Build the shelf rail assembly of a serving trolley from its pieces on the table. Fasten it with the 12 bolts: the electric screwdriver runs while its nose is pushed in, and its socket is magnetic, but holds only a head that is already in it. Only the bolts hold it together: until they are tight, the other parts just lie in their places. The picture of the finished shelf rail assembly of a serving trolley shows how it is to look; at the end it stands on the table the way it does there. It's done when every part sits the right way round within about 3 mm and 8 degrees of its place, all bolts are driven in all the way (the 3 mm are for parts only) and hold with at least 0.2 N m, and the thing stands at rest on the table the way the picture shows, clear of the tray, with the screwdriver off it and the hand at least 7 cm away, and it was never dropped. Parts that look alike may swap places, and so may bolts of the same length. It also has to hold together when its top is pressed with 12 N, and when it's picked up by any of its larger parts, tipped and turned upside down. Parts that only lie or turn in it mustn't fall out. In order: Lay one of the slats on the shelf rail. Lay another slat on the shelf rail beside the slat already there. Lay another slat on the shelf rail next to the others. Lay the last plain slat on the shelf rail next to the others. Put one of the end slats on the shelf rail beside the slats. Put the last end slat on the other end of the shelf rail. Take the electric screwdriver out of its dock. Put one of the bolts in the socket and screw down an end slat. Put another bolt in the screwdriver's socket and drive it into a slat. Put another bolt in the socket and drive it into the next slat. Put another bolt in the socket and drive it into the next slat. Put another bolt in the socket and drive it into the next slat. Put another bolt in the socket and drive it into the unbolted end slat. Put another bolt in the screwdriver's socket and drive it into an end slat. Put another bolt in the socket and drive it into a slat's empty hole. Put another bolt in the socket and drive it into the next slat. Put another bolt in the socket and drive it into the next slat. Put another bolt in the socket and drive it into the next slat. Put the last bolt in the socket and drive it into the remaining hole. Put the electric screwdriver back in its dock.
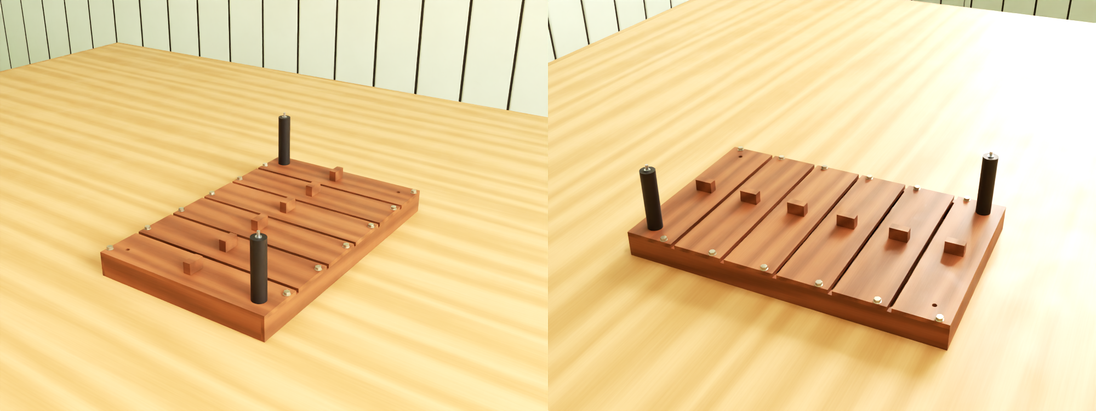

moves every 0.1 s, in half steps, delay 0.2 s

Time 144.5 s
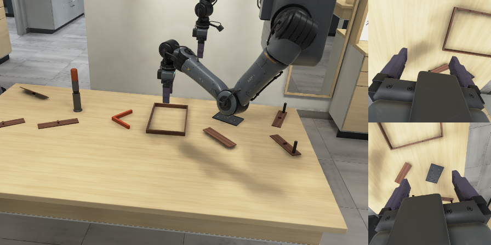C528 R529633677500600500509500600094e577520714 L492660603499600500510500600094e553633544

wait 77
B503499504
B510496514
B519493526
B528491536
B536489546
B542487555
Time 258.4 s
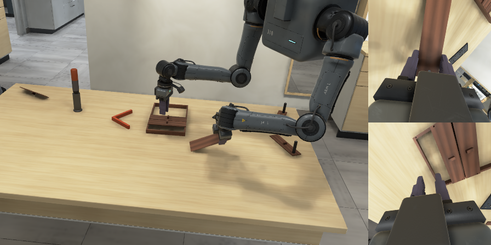C528 R487691627500600499534501594026e575645642 L553698587500578563480439576047e617638511

L488486447539456471500e538488459
L488482445537460475500e540488463
L487476443536464482500e540488467
L485470443535468488500e539486471
L485464441536472494500e535486474
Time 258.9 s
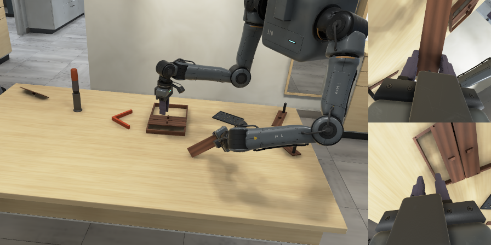C528 R487691627500600499534501594026e575645642 L549692575486547587443425532047e625634498

L487460437534476498500e531486474
L486458435530480499500e525484475
L488456435528484499500
L491456439524488501500e515482476
L493458442520490502500
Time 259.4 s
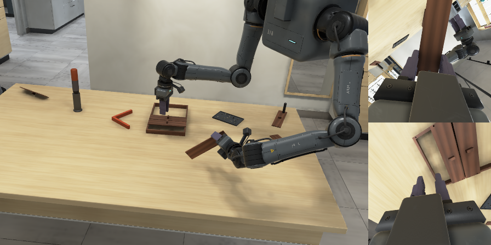C528 R488691627500600499534501594026e575645642 L545682558466520592434425492047e634630491

L496462446516494500500e507482477
L497468454512496501500
L496474464510498501500
L497480476e501488488
L498488486504498502500
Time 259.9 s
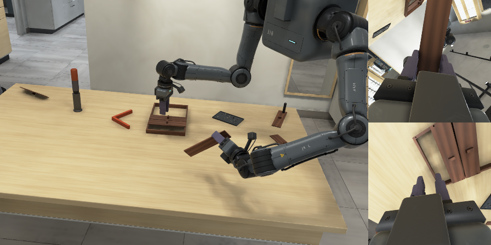C528 R487691627500600499534501594026e575645642 L544671542458503591436428473047e637626485

hold
hold
hold
hold
hold
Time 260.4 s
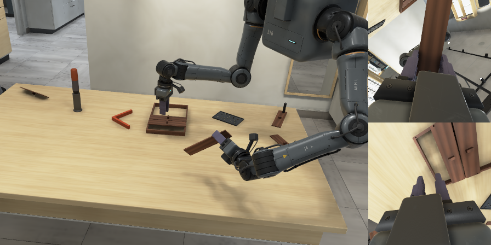C528 R487691627500600499534501594026e575645642 L544668539457500590436429470047e638625483

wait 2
R498498498500498502500
R489490493501494506500
R474480485499488512500
R461468476500480518500
R454458465501472524500
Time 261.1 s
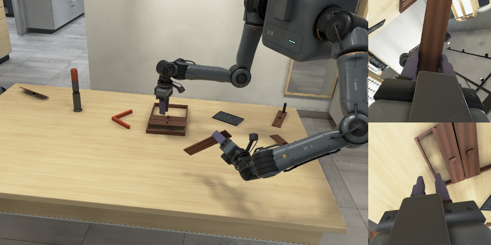C528 R487690626498600500532501595026e574645643 L544668539457500590436429470047e638625483

R450448453501466530500
R451438441502458534500e480496533
R453430429504450538500
R464426414505444542500
R478426400505440544500e475496543
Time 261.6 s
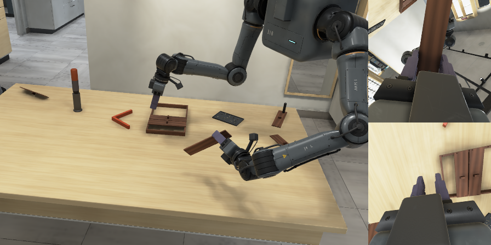C528 R474677615474596496502504600026e569645648 L544668539457500590436429470047e638624483

R492432384497442545500
R505450375483454540500
R517468373469464532500e470482552
R536480381462468521500e470478554
R558492391459466513500e472478554
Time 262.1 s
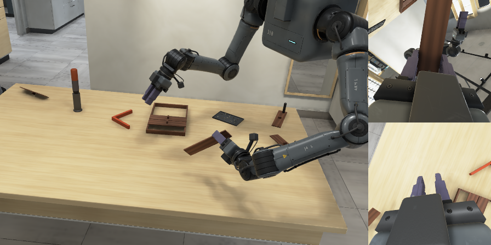C528 R470659585444578473453496588026e560642661 L544668539457500590436429470047e638625483

R575504405458464505500e474478555
R591514421461464496500e474476555
R602520440465466490500e476472553
R606526459468466486500e478470551
R608530479472468481500e480470549
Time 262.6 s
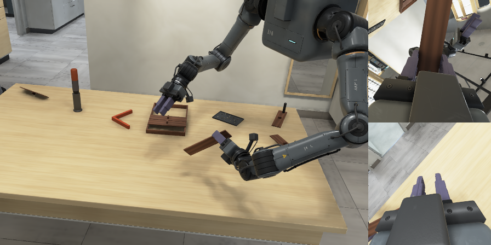C528 R487657557453556432427519566026e552636675 L544668539457500590436429470047e638624483

R604532494477470478500e483470544
R597530507481472476500e484472538
R586526514483476476500e486474534
R575522519487480477500e489478529
R561516521492484481500e493480523
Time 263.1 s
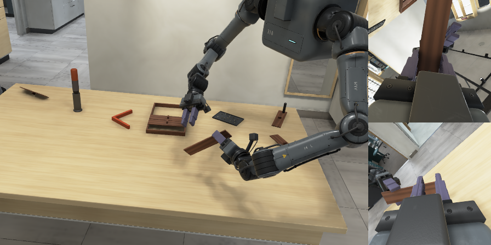C528 R516665552484542411418545536026e547628687 L544668539457500590436429470047e637624483

R548512518494488485500e494484519
R534508514495492489500
R519506508497494494500
hold
R500500500
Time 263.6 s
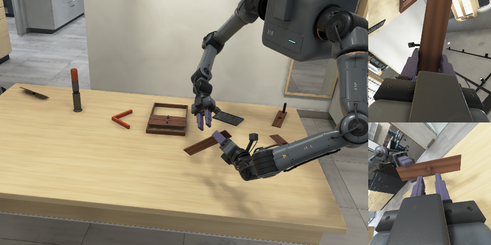C528 R532669557503535407423561521026e546624693 L544668539457500590436429470047e637624483

hold
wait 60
R500500500500500498505
R499502494
R500506486
R501510472500500502500
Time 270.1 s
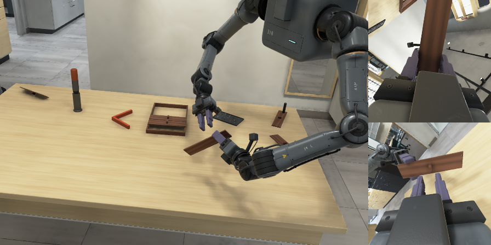C528 R533670558505535407424562519026e546623694 L544668539457500590436429470047e638624483

R501516458500500502505e493520461
R502518449500502500497
R502518449
R501516458500500500500
R500512470
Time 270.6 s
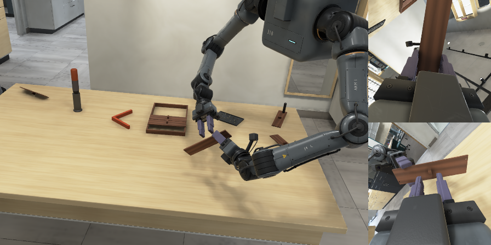C528 R533673549504535406423561520031e545628685 L543668539457500590436429470047e638625483

R500508482
R501506490
R501502494
hold
hold
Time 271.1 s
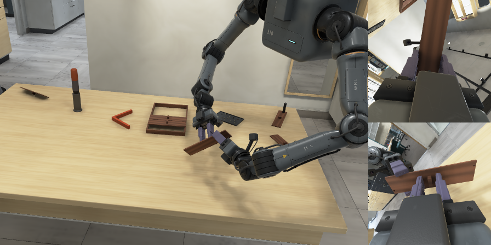C528 R533676541504535406423561519028e545631677 L544668539457500590436429470047e638625483

R500500500500500500472
hold
hold
hold
hold
hold
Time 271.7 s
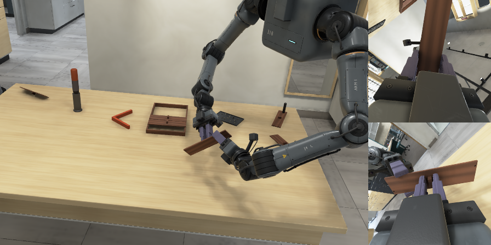C528 R533676541504535406423561520010e545632677 L544668539457500590436429470047e638625483

R500500500
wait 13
L500500500498500500521
hold
L500500500500500500500
hold
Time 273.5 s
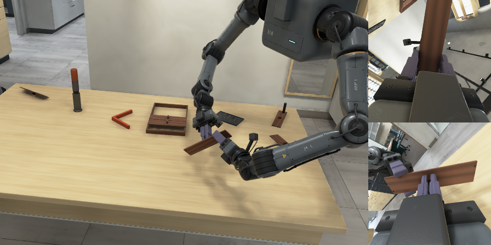C528 R533676541504535406423561519007e545632677 L544668539458500591436429470047e637624483

hold
hold
hold
L501500494
L507500487
L511500475
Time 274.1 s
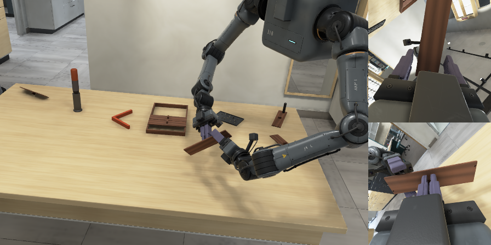C528 R533676541504535406423561519007e545632677 L544668539458500591436429470068e637624483

L516500462
L520498447
L527498436
L529498438
L526498447
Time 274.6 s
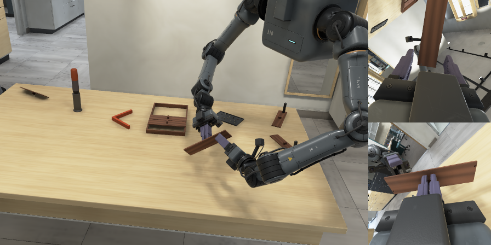C528 R533676541504535406423561519007e545632677 L548668528458500591436429470068e639621480

L519498459
L513500472
L506502485
L502500496
hold
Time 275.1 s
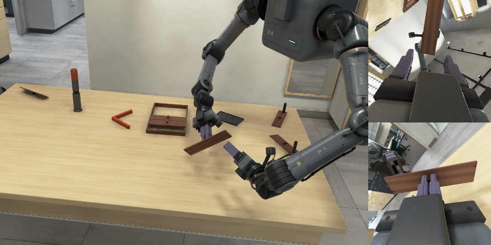C528 R533676541504535406423561519007e545632677 L554668516457500590436429470068e639615474

hold
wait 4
L498502502496500502500
L493508505491498509500
L487514510486498516500
L480518514480498520500
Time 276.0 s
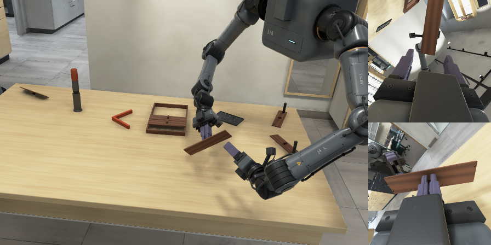C528 R533676541504535406423561519007e545632677 L553668516457501590438427471068e639615474

L470522516475496527500
L464526518470494534500
L458528519462494539500
L450528516457492541500e500516516
L439528511453490544500
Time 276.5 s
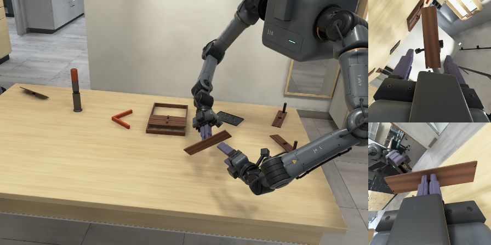C528 R533676541504535406423561519007e545632677 L546675521453511587460409489068e638617476

L432526508447488548500e503522522
L425520499441486549500
L420516489437482548500e505526526
L417508479433480546500e505528530
L420502469428478541500e507526529
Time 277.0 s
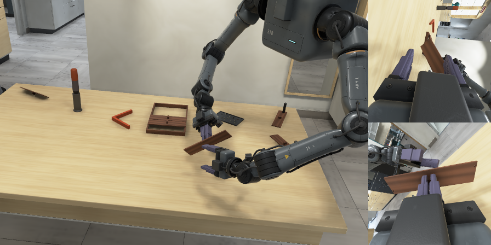C528 R533676541504535406423561519007e545631677 L527682522436527572502407536068e638622481

L422494455426474537500e508526531
L431488442425472529500e508526533
L444482430426468519500e508526535
L460480418429466510500e508526537
L479482408431464498500e509526539
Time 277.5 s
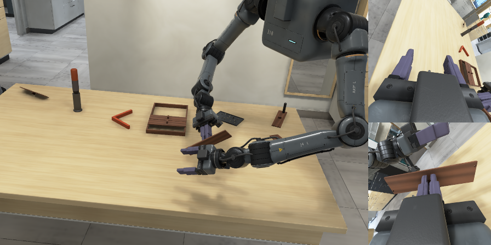C528 R533676541504535406423561519007e545632677 L506681511412537531512456589068e638629489

L501482401436462487500e507526541
L520486397447462476500e505524544
L540496397460460466500e501522544
L559502400473460461500e499520542
L573508405487460459500e495520541
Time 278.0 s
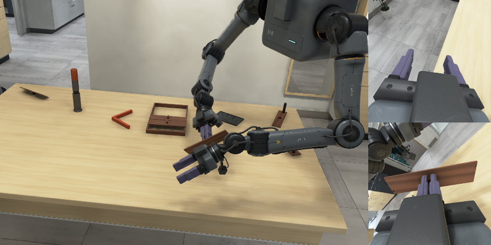C528 R533676541504535406423561519007e545631677 L505676484417550475480515597068e640636500

L584512406503456459500e488518538
L592516409518450466500e480514535
L597518416531444472500
L599524432538442477500
L597528452540444483500
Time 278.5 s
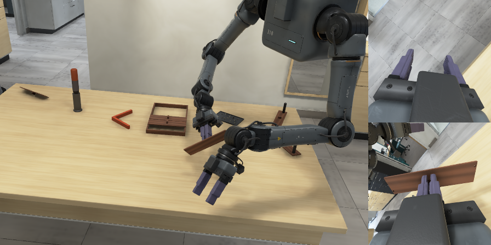C528 R533676541504535406423561519007e545631677 L528679459456575450451526583068e638641511

L592530475543448485500
L586528494541454485500
L575524505539460487500
L564522513535464490500
L554520518531468492500
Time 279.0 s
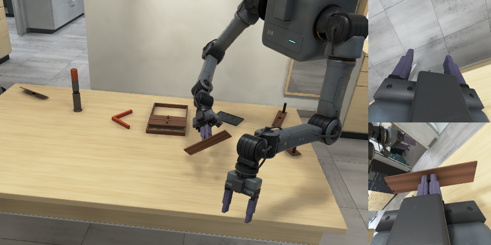C528 R533676541504535406423561519007e545631677 L553687451489595471419508558068e632643518

L545516519528474495500
L532510518522480495500
L522508516518486496500
L515504508512492497500
L507502505
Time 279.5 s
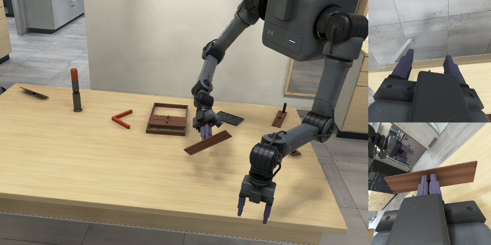C528 R533676541504535406423561519007e545631677 L565691456498600496407500537068e627644523

hold
hold
hold
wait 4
R492498499502502500500
R479494496504508500500
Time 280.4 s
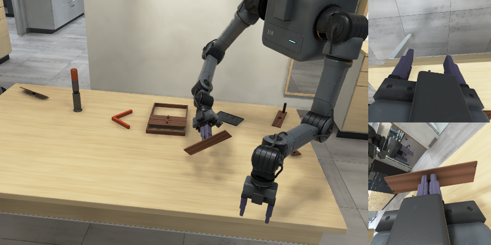C528 R533676541504535406423561519007e545631677 L567691457500600499406500535068e627644523

R467490494506512501500
R455490493508516501500e503506492
R441486495510520499500
R429484498514524498500e504508485
R418482506516528498500e508510483
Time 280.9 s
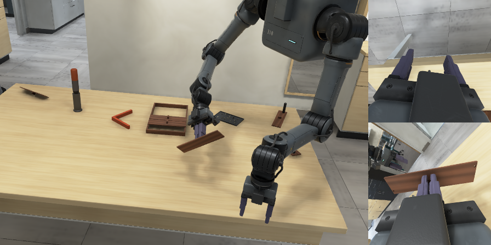C528 R524674539495540409426560531007e545632676 L567691457500600499406500535068e627644523

R411482514518532496500e508510481
R403482528522536495500e509510477
R402484540523538491500e515514472
R407490549523538489500e522520467
R418494556521534489500e530522460
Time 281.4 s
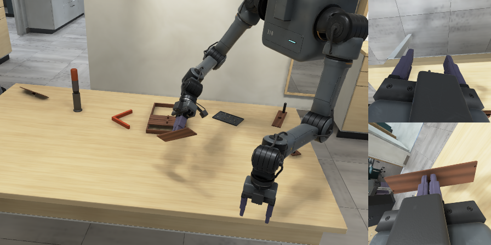C528 R500669544471556422442554561007e547634671 L567691457500600499406500535068e627644523

R431498560521532489500e537524455
R439502566521530488500e544526447
R448506571518528486500e549524438
R455510578518530484500e554520431
R459516593522532481500e556516427
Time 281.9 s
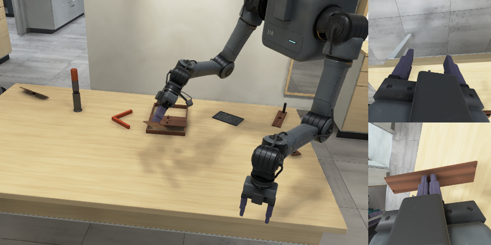C528 R479668560458573446471545584007e556640659 L567691457500600499406500535068e627644523

R468524608524534477500e549510436
R483526609521532475500e536504460
R493526599518528478500e518502486 L500500500
R498526589514522480500
R501526580514518480500
